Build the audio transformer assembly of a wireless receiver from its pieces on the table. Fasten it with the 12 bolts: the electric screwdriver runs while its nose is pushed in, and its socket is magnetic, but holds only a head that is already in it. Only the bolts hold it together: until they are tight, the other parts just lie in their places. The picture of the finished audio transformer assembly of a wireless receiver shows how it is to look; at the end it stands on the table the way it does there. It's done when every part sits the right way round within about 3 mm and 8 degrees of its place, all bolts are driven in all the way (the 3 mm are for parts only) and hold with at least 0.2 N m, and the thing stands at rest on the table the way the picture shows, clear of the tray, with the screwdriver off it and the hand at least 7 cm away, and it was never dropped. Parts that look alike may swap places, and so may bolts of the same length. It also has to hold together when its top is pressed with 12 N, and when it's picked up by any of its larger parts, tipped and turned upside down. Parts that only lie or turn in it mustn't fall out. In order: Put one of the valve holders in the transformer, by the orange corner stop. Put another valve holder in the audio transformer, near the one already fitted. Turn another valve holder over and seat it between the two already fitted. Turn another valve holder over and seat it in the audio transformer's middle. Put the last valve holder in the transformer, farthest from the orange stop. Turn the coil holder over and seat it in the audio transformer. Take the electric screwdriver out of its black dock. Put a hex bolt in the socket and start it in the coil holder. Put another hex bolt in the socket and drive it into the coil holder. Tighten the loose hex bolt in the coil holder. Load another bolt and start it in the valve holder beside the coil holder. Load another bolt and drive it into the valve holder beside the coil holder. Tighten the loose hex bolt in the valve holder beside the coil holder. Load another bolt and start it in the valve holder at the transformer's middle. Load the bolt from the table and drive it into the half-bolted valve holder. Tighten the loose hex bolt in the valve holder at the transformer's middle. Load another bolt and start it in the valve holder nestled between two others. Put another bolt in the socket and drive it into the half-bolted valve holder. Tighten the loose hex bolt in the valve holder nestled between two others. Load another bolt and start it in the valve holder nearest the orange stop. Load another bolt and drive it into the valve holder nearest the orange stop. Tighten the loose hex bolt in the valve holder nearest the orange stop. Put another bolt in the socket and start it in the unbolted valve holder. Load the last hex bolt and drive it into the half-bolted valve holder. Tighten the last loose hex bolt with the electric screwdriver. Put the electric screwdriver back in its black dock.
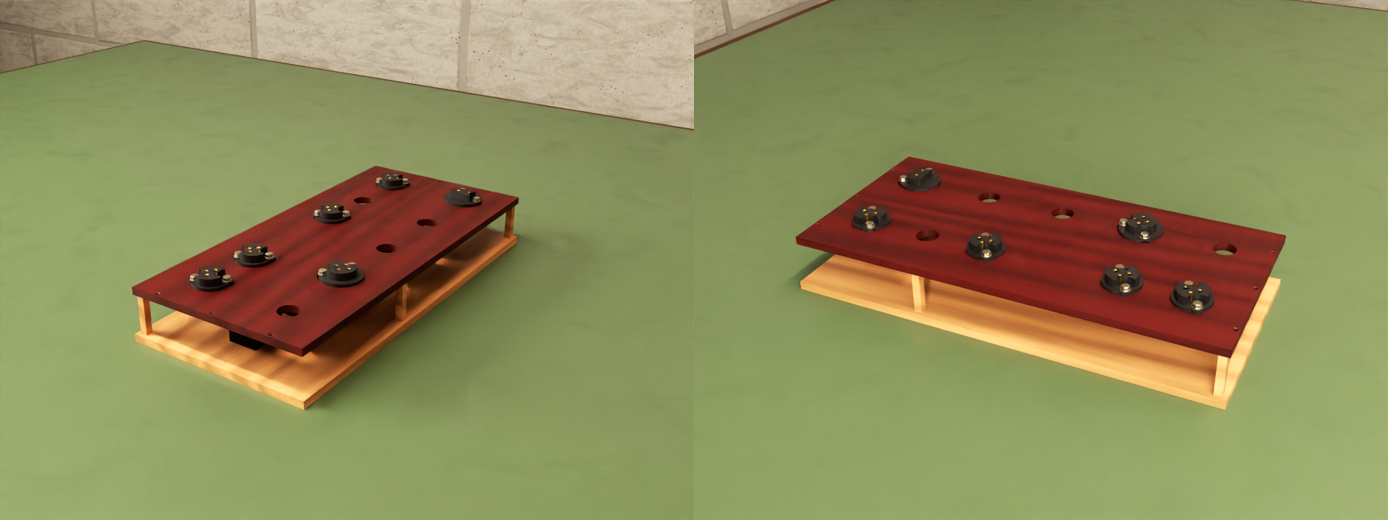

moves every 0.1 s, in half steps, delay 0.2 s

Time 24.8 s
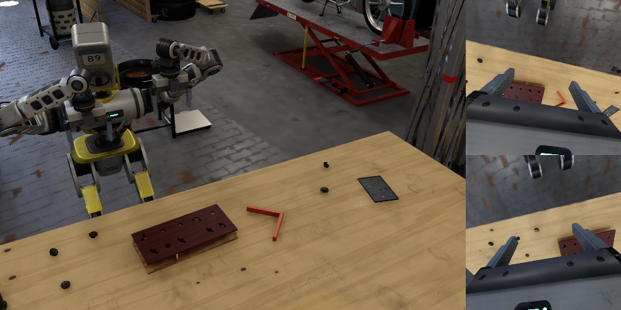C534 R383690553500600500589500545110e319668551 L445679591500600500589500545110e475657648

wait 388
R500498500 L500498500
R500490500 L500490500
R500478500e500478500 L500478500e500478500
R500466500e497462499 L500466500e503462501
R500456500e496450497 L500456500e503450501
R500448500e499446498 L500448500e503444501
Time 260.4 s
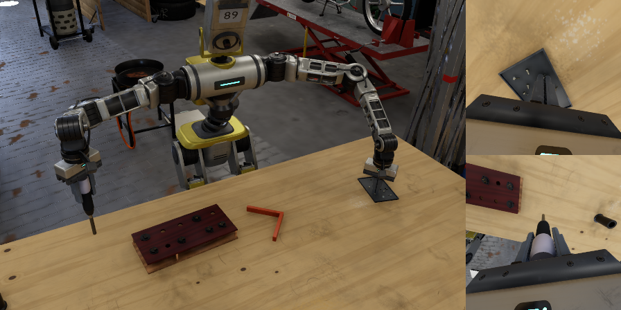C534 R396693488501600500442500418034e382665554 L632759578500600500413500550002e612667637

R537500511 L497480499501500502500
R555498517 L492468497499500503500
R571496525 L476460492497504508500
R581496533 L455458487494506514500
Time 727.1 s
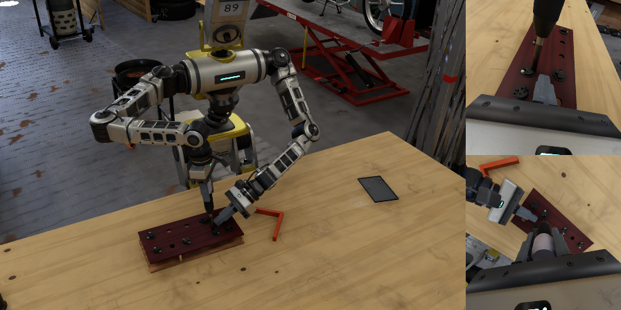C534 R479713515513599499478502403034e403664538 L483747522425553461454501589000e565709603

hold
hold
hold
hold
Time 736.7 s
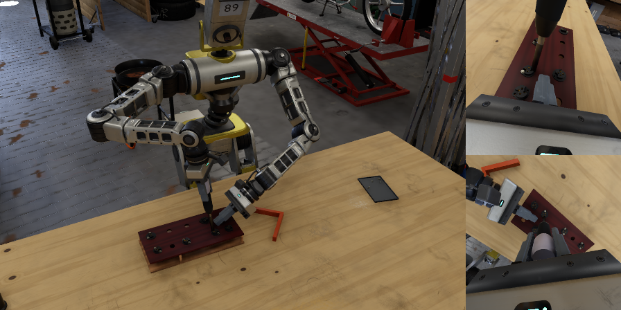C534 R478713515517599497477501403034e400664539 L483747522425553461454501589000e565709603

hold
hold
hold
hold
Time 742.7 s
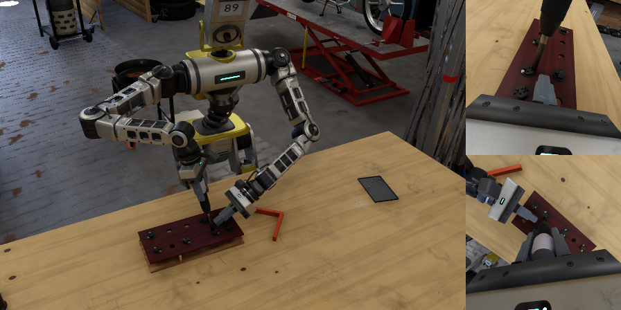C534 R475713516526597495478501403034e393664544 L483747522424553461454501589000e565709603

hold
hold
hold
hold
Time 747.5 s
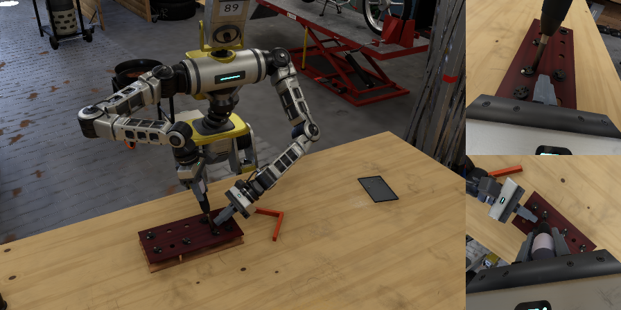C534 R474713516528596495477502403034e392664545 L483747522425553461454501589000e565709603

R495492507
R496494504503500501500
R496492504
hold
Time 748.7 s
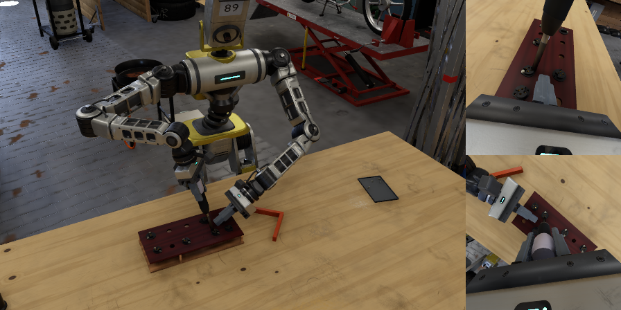C534 R473713516530595495477502403034e390664546 L483747522424553461455501589000e565709603

hold
hold
hold
hold
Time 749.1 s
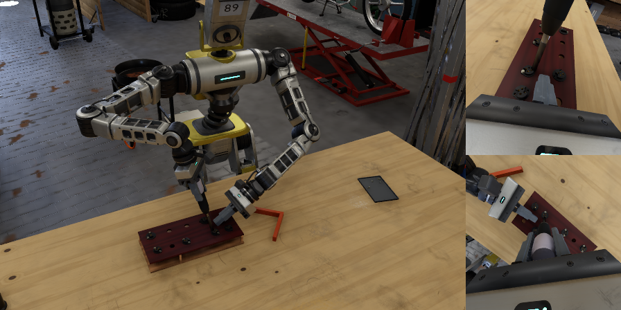C534 R473713516530595495477502403034e390664546 L483747522424553461455501589000e565709603

hold
hold
R496494506
R495494507500498500500
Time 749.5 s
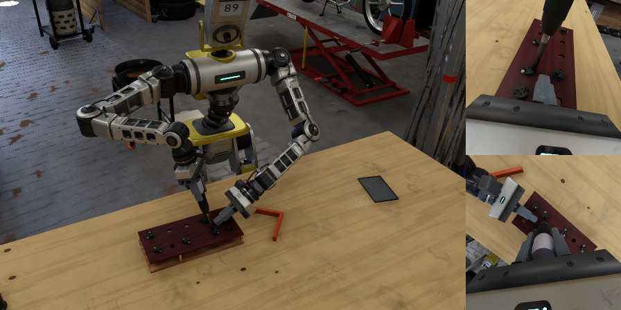C534 R473713516530595495477502403034e390664546 L483747522424553461455501589000e565709603

hold
R492496506501500497500
R492496506
R491496509499500498500
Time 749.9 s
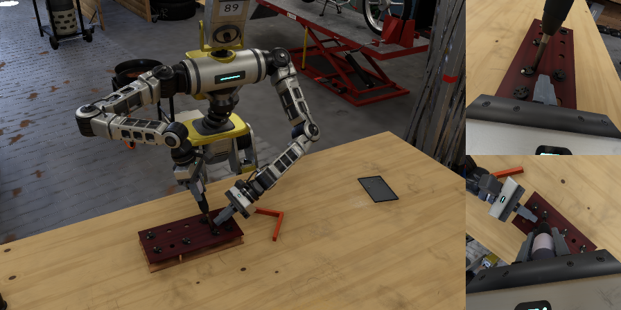C534 R473713516531595495478502402034e389664547 L483747522424553461455501589000e565709603

hold
hold
hold
hold
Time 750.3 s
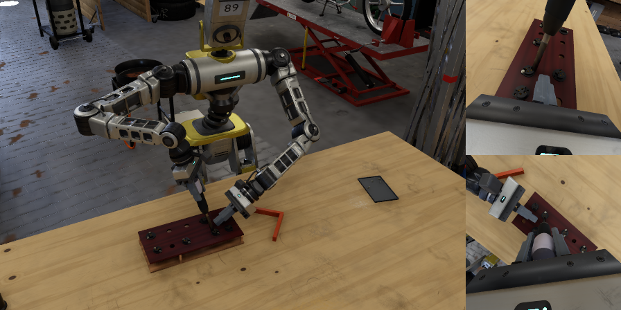C534 R472713516533594494478502402034e388664548 L483747522424553461454501589000e565709603

hold
hold
hold
R495498507
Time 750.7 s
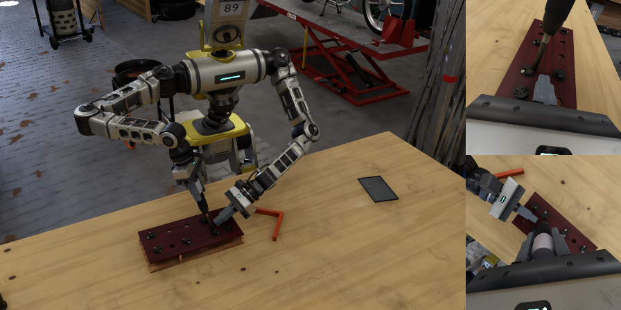C534 R472713516533594495478502402034e388664548 L483747522424553461454501589000e565709603

R495498507
hold
hold
hold
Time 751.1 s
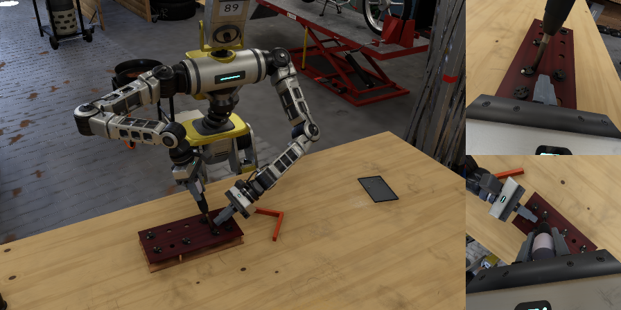C534 R472713516533594494478502402034e388664548 L483747522424553461454501589000e565709603

R495498507
hold
hold
hold
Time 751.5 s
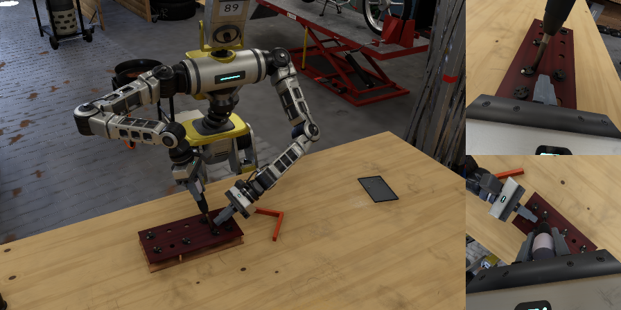C534 R472713516533594494478502403034e388664548 L483747522424553461454501589000e565709603

hold
hold
hold
R492498506502500499500
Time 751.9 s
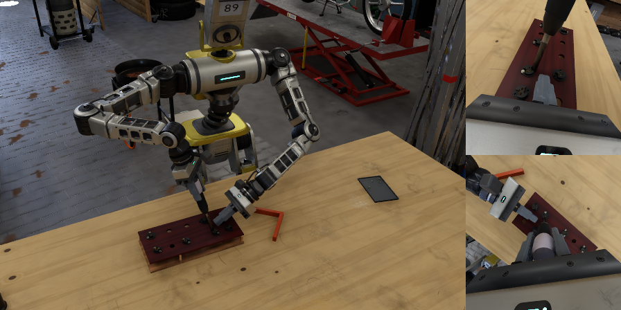C534 R472713516533594494478502403034e388664548 L483747522424553461454501589000e565709603

R490498507501500497500
R490498507
R488500508499500498500
R488500508501500497500
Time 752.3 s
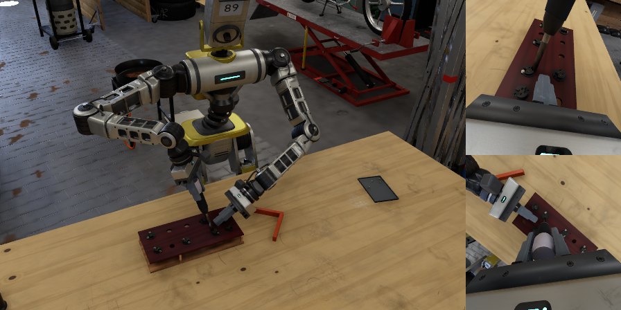C534 R472713516534594494478502402034e387664549 L483747522424553461454501589000e565709603

R486502507
hold
R488502508501500502500
R488502508
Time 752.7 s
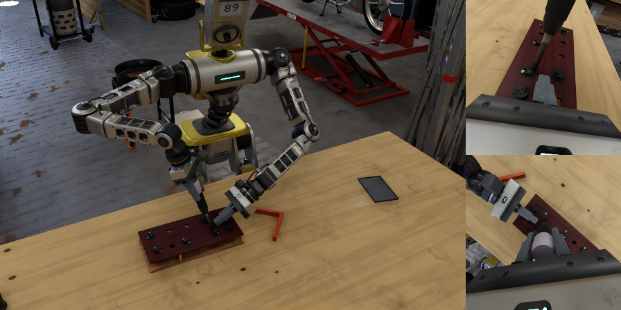C534 R472713516537593494478502402034e385664550 L483747522424553461454501589000e565709603

hold
hold
hold
hold
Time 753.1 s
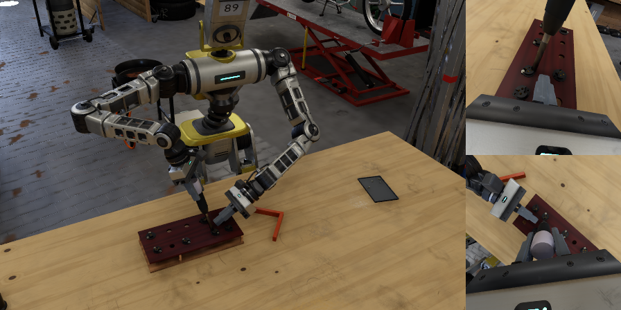C534 R471713516538592494478502402034e385663551 L483747522424552461454501589000e565709603

hold
hold
hold
hold
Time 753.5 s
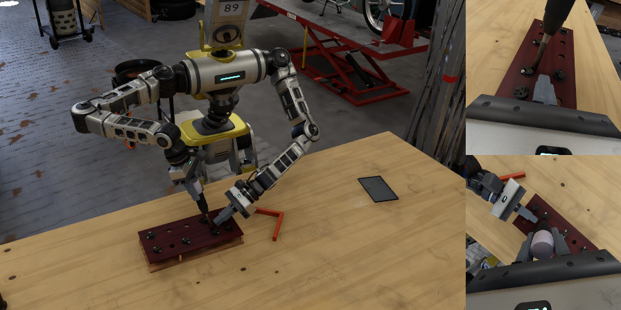C534 R471713516538592494478502402034e385663551 L483747522424553461454501589000e565709603

R493504508
R492502506
hold
hold
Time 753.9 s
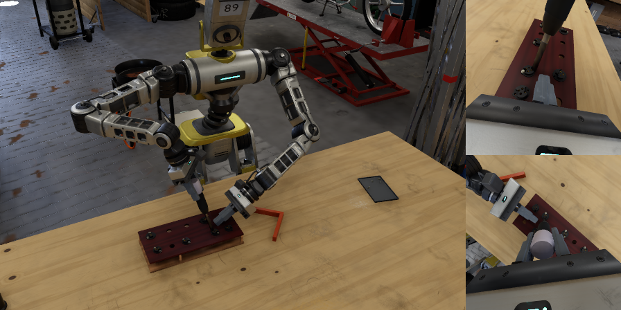C534 R471713516538592494478502402034e385663551 L483747522424553461455501589000e565709603

hold
hold
hold
hold
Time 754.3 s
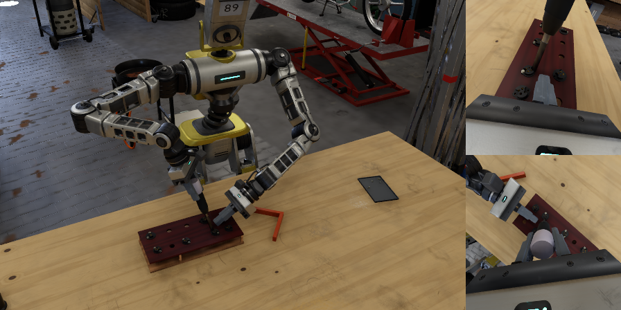C534 R471713516538592494478502402034e385663551 L483747522424553461455501589000e565709603

hold
hold
hold
hold
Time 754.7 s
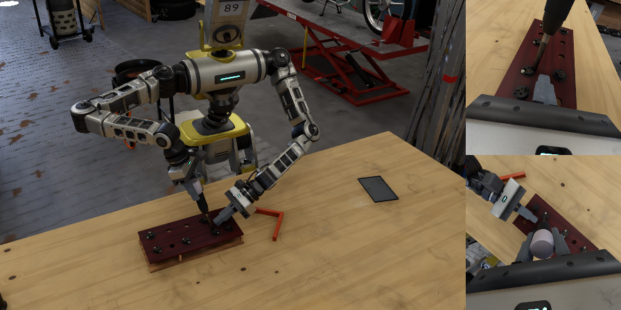C534 R471713516538592494478502402034e385663551 L483747522424553461455501589000e565709603

hold
hold
hold
hold
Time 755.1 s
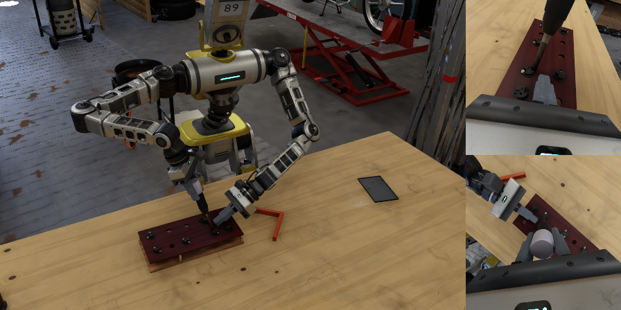C534 R471713516538592494478502402034e385663551 L483747522424553461455501589000e565709603

hold
hold
hold
hold
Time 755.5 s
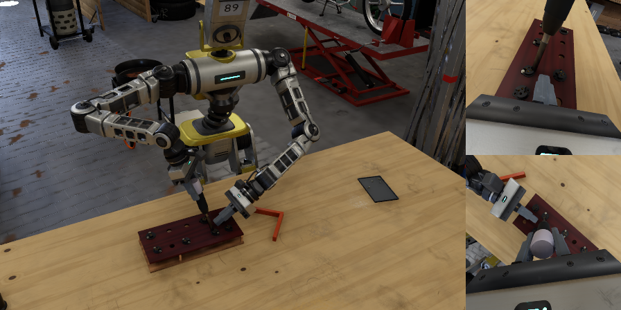C534 R471713516538592494478502402034e385663551 L483747522424553461455501589000e565709603

hold
hold
hold
hold
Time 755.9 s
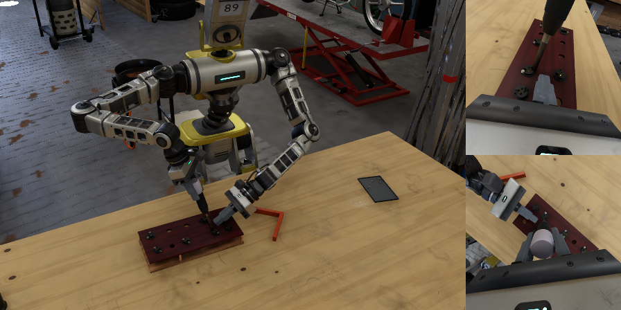C534 R471713516538592494478502402034e385663551 L483747522424553461455501589000e565709603

R495506507
R495504507
hold
hold
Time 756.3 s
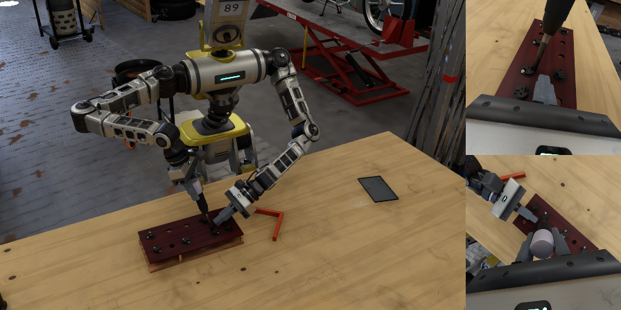C534 R471713516538592494478502402034e385663551 L483747522424553461455501589000e565709603

hold
hold
hold
hold
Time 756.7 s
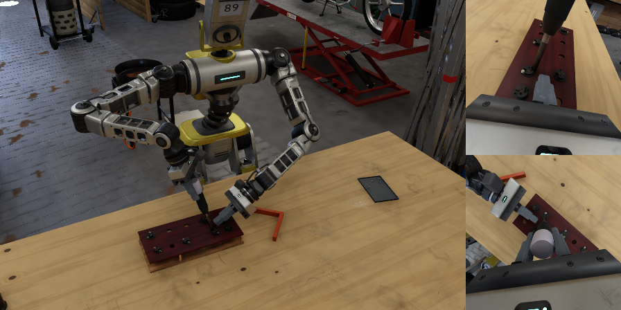C534 R471713516538592494478502402033e385663551 L483747522424553461455501589000e565709603

hold
hold
hold
hold
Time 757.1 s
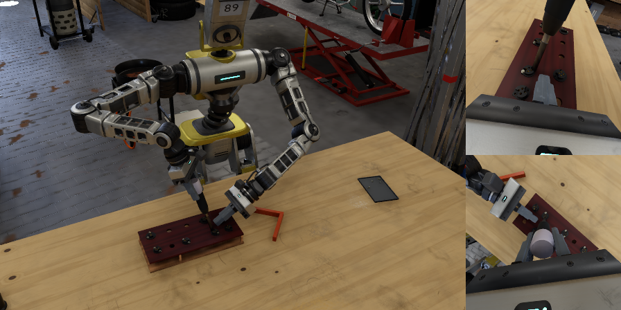C534 R471713516538592494478502402034e385663551 L483747522424553461455501589000e565709603

hold
hold
hold
hold
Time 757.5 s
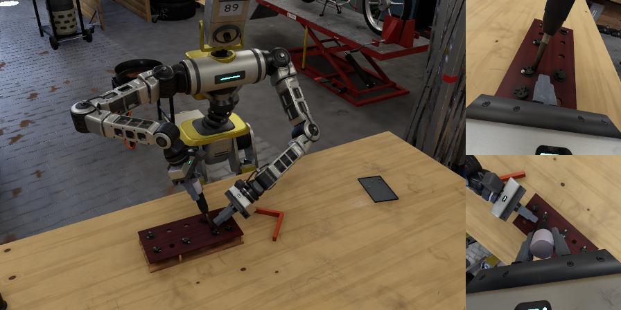C534 R471713516538592494478502402034e385663551 L483747522424553461455501589000e565709603

hold
hold
hold
hold
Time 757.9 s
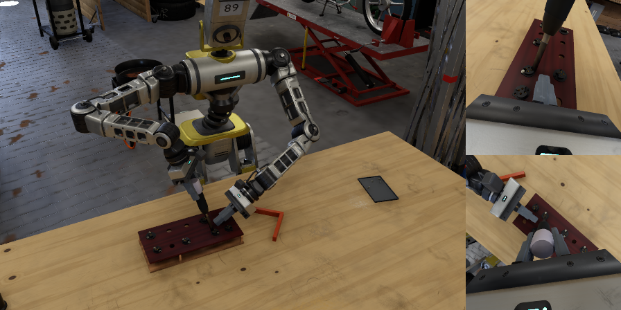C534 R471713516538592494478502402034e385663551 L483747522424553461455501589000e565709603

hold
hold
hold
R496504506501500506500
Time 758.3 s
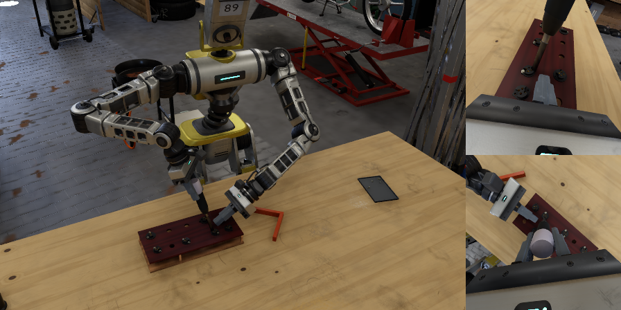C534 R471713516538592494478502402034e385663551 L483747522425553461455501589000e565709603

R498504505
R499504507502500508500
R499504507
hold
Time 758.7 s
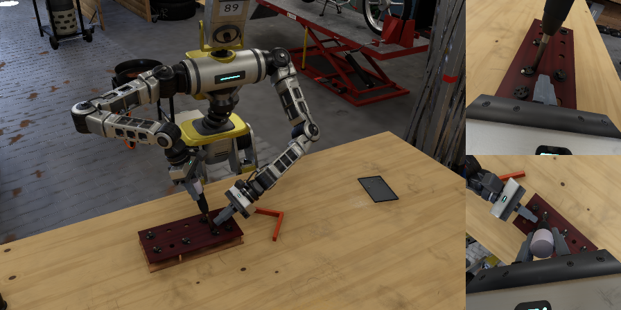C534 R471713516537593494478502403034e385664550 L483747522424553461455501589000e565709603

hold
R496504506
hold
hold
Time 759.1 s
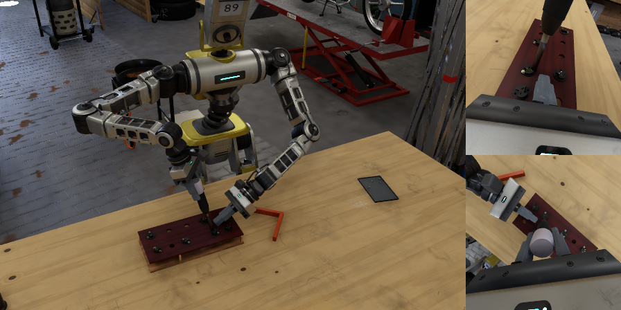C534 R472713516536593494478502403034e386664550 L483747522424553461455501589000e565709603

hold
hold
hold
hold
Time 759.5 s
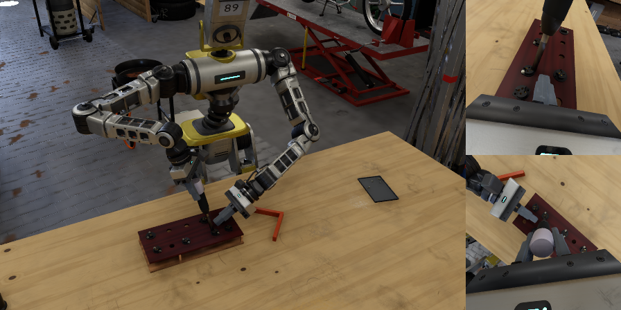C534 R472713516536593494478502403034e386664550 L483747522424553461454501589000e565709603

hold
hold
hold
hold
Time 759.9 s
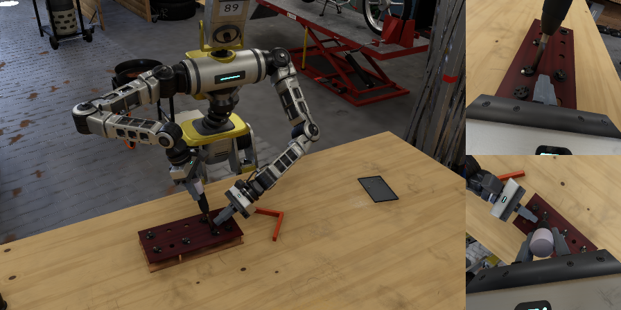C534 R472713516536593494478502403034e386664550 L483747522424553461454501589000e565709603

hold
R497504508
hold
hold
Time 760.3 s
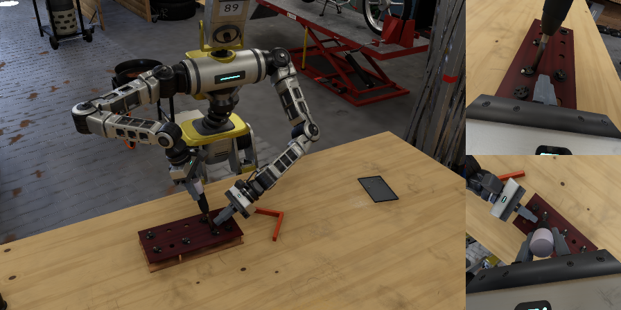C534 R471713516536593494478502403034e386664550 L483747522424553461455501589000e565709603

hold
hold
hold
hold
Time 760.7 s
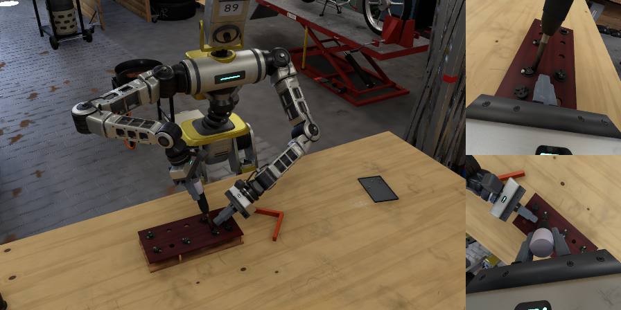C534 R471713516536593494478502403034e386664550 L483747522424553461455501589000e565709603

hold
hold
hold
hold
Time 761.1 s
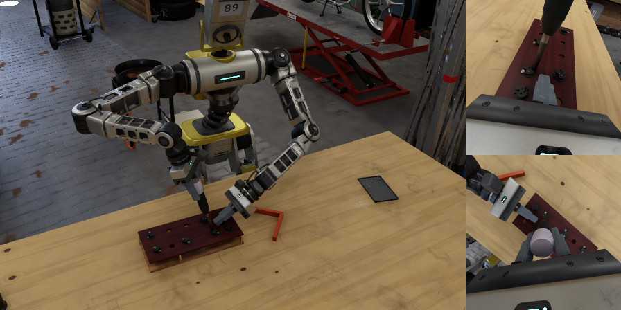C534 R471713516536593494478502403034e386664550 L483747522424553461455501589000e565709603

hold
hold
hold
R498506505
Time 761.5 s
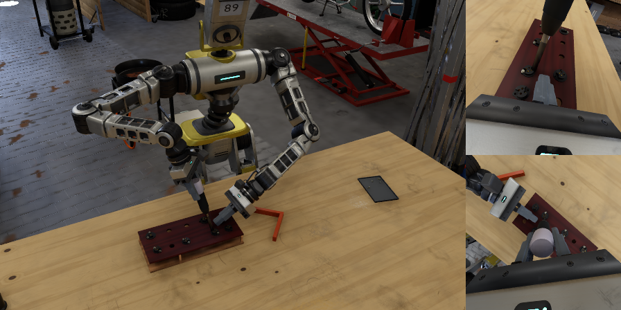C534 R471713516536593494478502403034e386664550 L483747522424553461454501589000e565709603

R498504505
hold
hold
hold
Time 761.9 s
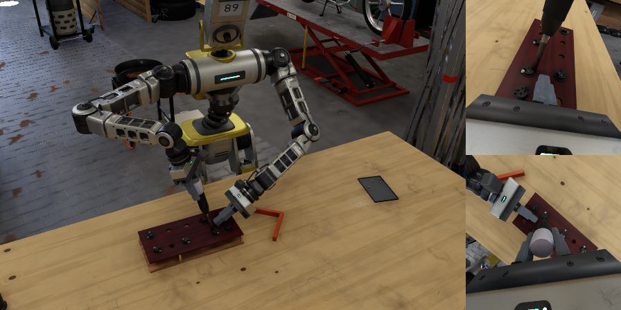C534 R471713516536593494478502403034e386664550 L483747522424553461455501589000e565709603

hold
hold
hold
hold
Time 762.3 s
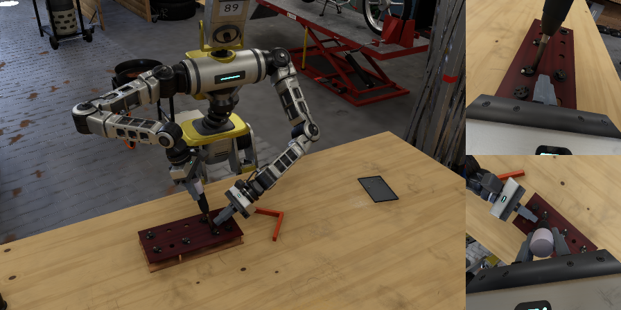C534 R471713516535593494478502403034e386664550 L483747522424553461455501589000e565709603

hold
hold
hold
hold
